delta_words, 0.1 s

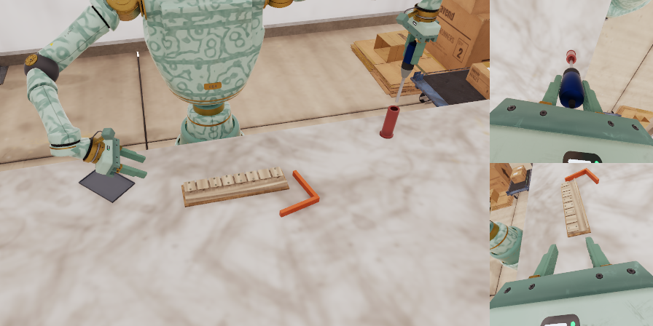R -288 819 850, 78 59 18, 23 0 -97, 54. L 505 644 1152, -3 100 -1, -23 0 97, 37. Base. Camera 1711, 0 69 73, 100 0 0

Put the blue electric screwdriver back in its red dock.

R right 0 L down 5 away 1 tipaway 0 close 10
